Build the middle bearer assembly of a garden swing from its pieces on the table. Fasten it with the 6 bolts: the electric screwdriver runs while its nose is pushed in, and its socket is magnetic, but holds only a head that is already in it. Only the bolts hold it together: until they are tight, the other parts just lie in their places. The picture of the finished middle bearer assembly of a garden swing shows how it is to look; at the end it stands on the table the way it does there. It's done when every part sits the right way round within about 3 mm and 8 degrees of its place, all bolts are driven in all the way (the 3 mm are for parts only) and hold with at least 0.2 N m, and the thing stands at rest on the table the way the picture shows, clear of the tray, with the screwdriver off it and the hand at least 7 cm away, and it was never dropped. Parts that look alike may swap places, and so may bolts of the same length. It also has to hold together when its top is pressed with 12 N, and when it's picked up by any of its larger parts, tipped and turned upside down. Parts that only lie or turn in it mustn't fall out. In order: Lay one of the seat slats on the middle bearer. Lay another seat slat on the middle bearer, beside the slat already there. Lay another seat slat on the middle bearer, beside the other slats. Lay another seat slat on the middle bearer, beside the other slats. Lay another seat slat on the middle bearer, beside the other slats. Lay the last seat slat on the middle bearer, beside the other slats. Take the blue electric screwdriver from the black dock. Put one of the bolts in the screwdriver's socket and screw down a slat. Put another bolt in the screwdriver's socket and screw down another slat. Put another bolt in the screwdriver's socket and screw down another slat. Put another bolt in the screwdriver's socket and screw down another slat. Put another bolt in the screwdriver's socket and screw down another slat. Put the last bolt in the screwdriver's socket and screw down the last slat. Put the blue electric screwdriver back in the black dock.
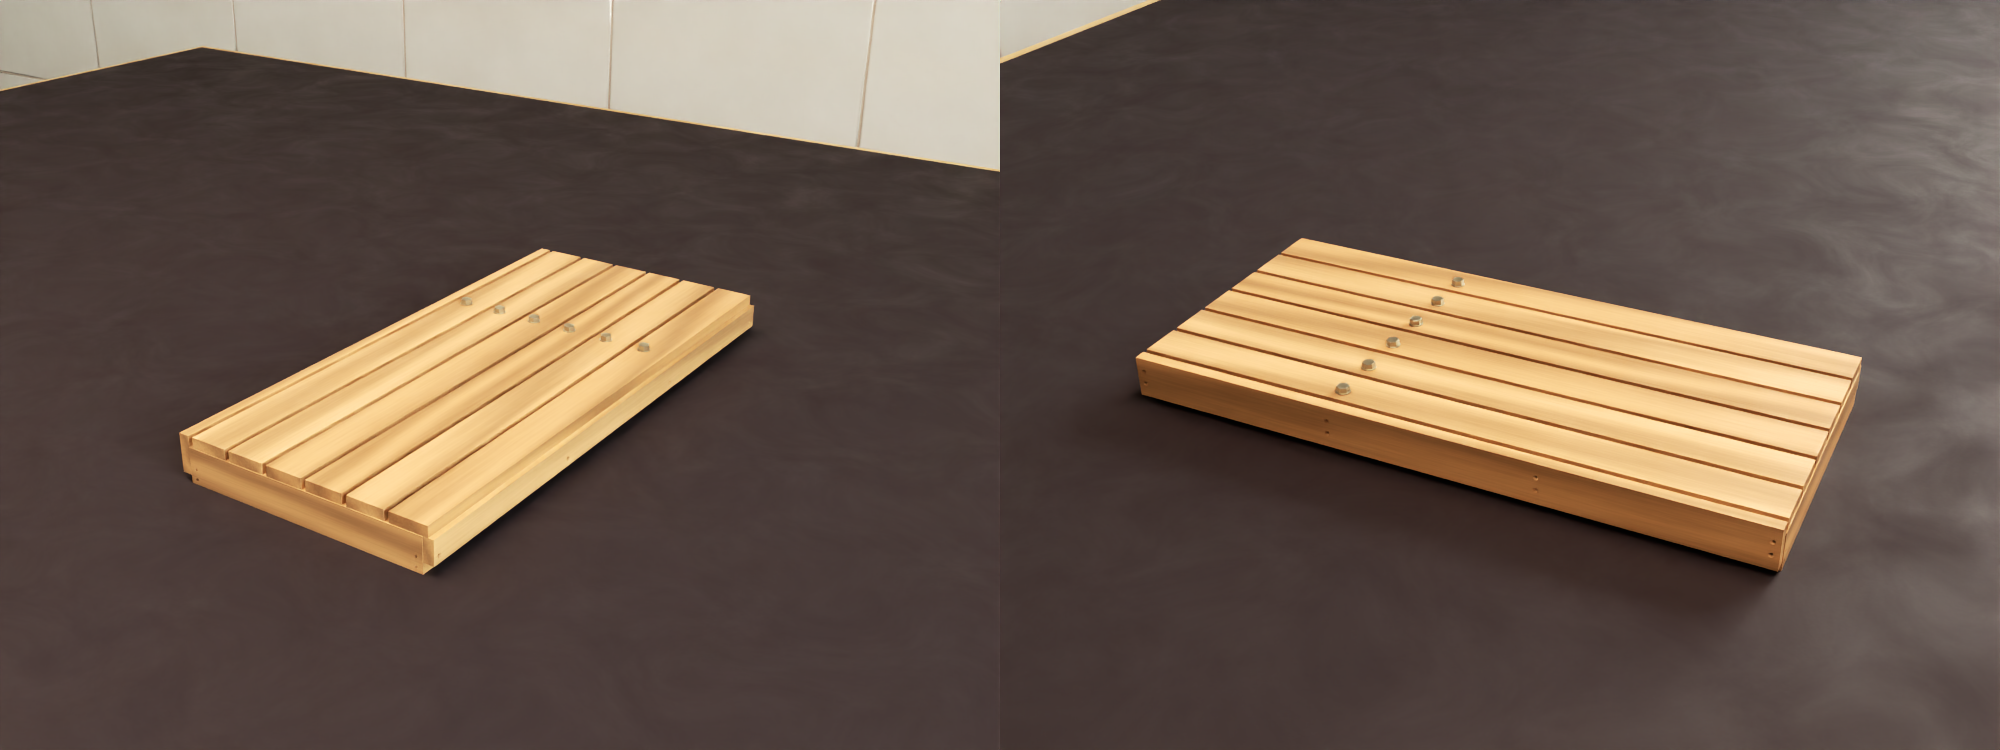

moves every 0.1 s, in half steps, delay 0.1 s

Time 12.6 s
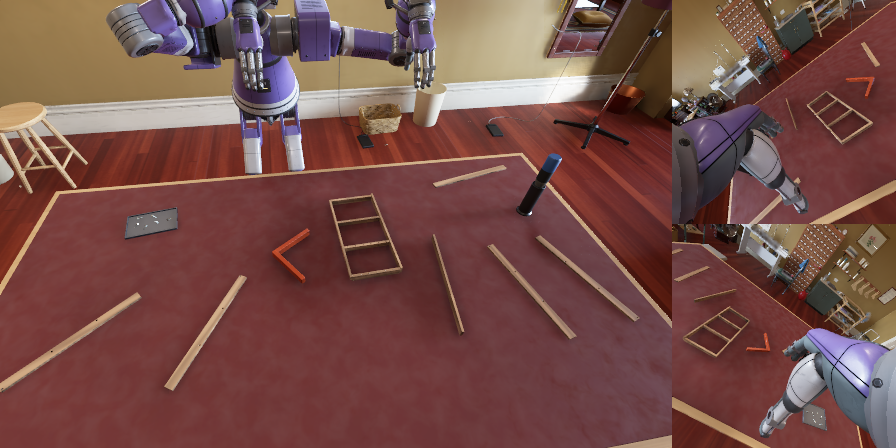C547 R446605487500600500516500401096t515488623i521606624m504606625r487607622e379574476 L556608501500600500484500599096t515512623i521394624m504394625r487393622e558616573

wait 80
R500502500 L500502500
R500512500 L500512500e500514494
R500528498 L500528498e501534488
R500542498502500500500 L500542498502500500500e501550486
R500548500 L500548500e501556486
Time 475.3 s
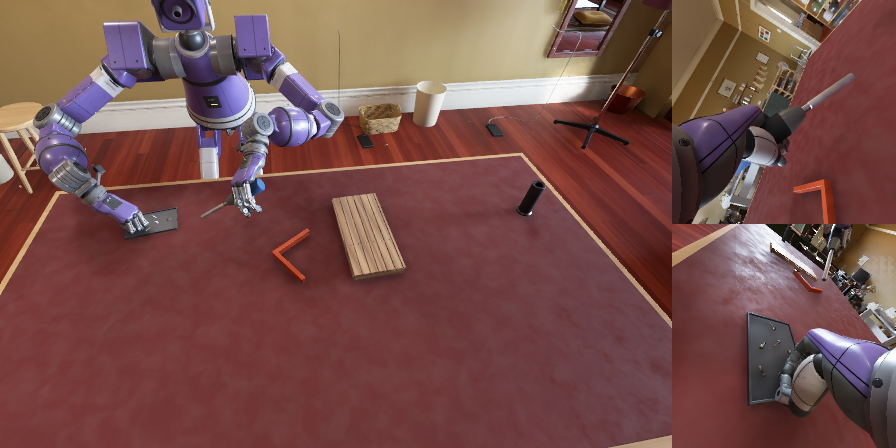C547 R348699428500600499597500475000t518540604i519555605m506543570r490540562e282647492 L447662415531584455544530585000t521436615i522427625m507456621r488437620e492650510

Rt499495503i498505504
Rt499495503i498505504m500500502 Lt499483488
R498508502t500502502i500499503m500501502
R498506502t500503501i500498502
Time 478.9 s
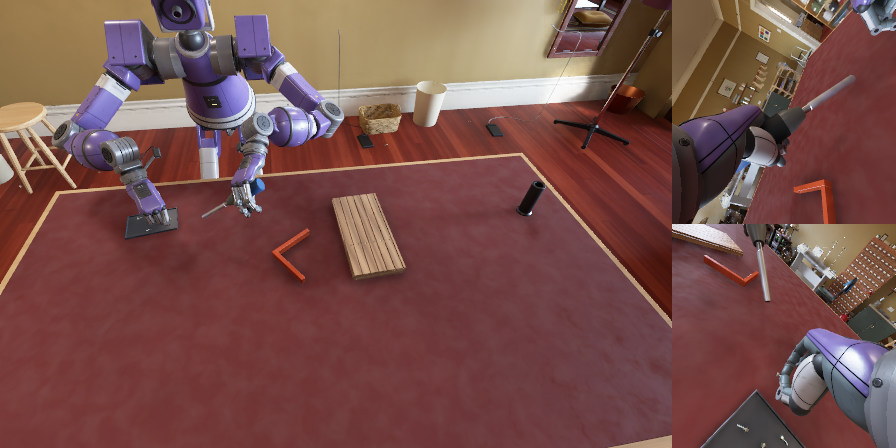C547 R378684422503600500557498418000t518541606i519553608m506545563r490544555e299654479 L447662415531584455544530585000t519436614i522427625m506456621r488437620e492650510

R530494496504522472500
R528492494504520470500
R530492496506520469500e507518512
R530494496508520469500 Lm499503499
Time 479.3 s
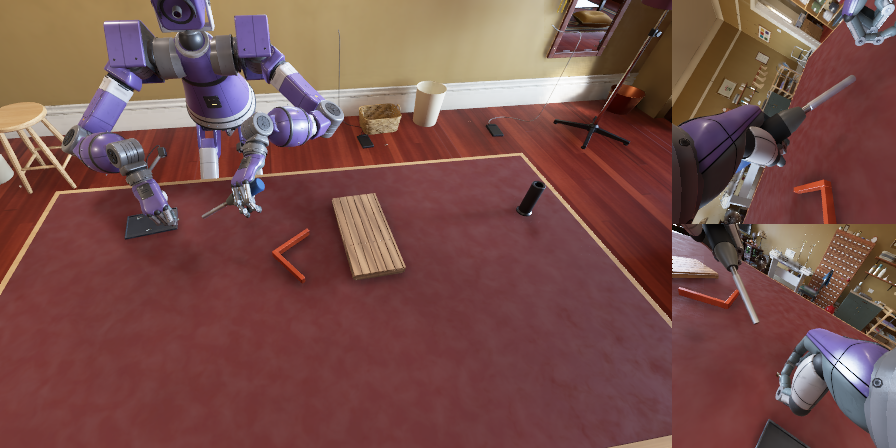C547 R386682420524597502542491409000t518541606i519553608m506545563r490544555e303659481 L447662415531584455544530585000t519436614i522427625m506456621r488437620e492650510

R528494494508520471500
R530494494510518471500 Lt501483488i500506499m500502499
R530494494510518471500t500505498 Lm500501500
R530494496510518469500
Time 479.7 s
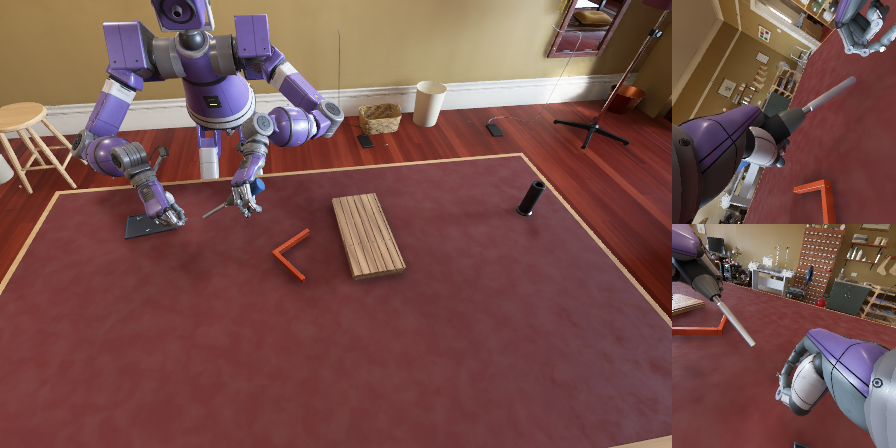C547 R393681419546589504526491404000t518541606i519553608m506545563r490544555e306663483 L447662415531584455544530585000t517436614i522428625m505456621r488437620e492650510

R530494496512518469500 Lm500502499
R532494496514518471500 Li499504500
R532494496510514477500
R526490498505508488500 Lt503484488
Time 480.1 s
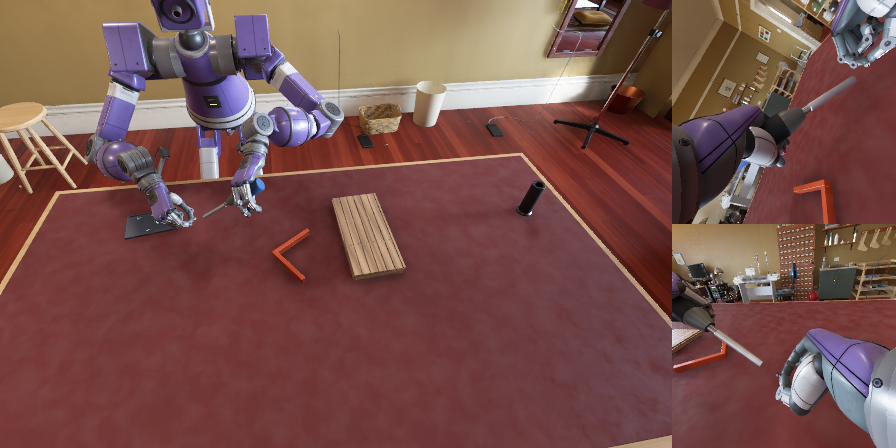C547 R401679418565576504511496401000t518541606i519553608m506545563r490544555e311669486 L447662415531584455544530585000t517435614i522427625m504455621r488437620e492650510

R518490501502504494500i501494495 Li500506499
R508494499 Lt503484489
hold
hold
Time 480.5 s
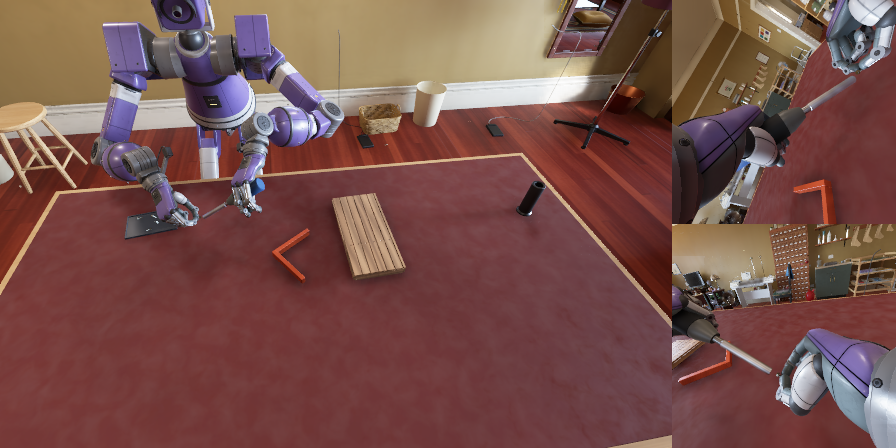C547 R404677418568573503508497400000t518541606i519553608m506545563r490544555e315671486 L447662415531584455544530585000t518435614i522428625m504455621r488437620e492650510

Li500504500
hold
hold
Li499505499
hold
Lt503484489
Lm500503499
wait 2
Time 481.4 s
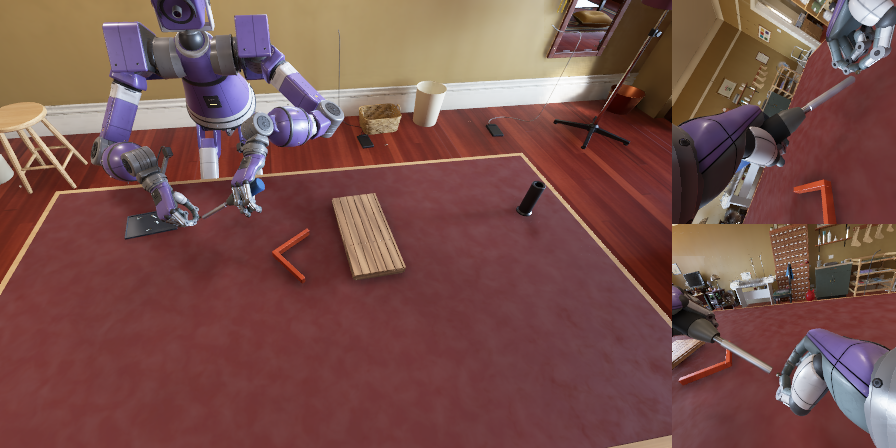C547 R404677418568573503508497400000t518541606i519553608m506545563r490544555e315671486 L447662415531584455544530585000t518435614i521428625m504455621r488437620e492650510

R500502500
R498506498 Lm501502499
R498510496
R498510494i502493495 Lm501503498
Lm501504498
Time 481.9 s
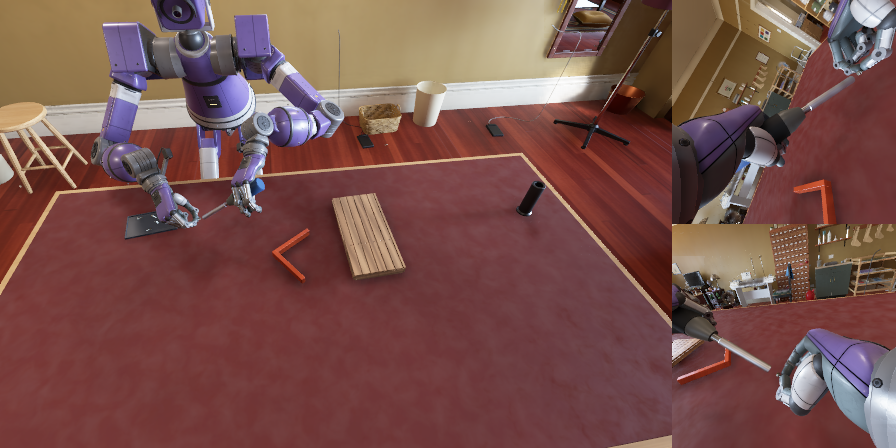C547 R404679417568573503508497400000t518541606i519553608m506545563r490544555e315671486 L447662415531584455544530585000t518435614i521428625m504455622r488437620e492650510

R500502498 Li500505500
Lm500504498
Lm499505497
hold
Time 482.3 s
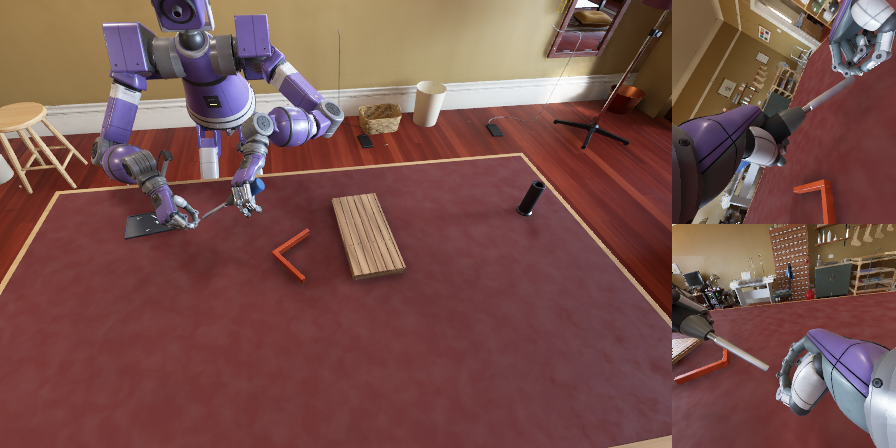C547 R404679417568573503508497400000t517541606i521553608m506545563r490544555e315671486 L447662415531584455544530585000t519435614i522427625m505455622r488437620e492650510

Lm500502499
Lt503484489i500506499m501499501
Rt501504498
Lm501502499
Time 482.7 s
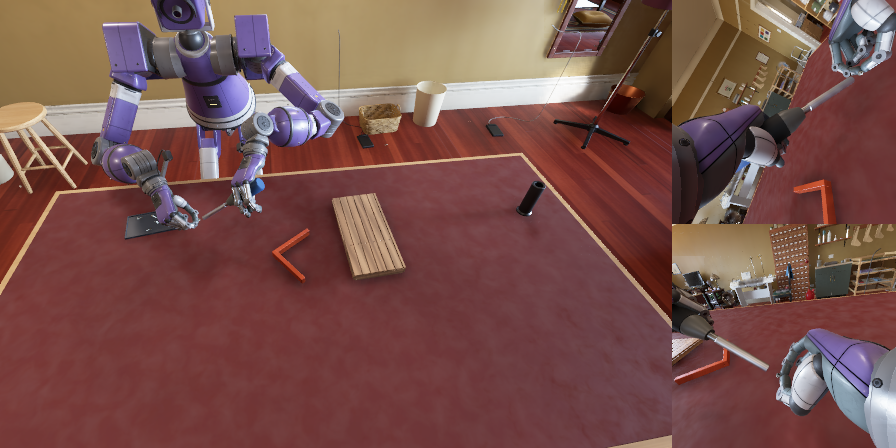C547 R404679417568573503508497400000t517541606i521553608m506545563r490544555e315671486 L447662415531584455544530585000t518435614i521427625m504456621r488437620e492650510

Lm500505498
Lm500505497
Lm500504498
R502498500 Lm501501500
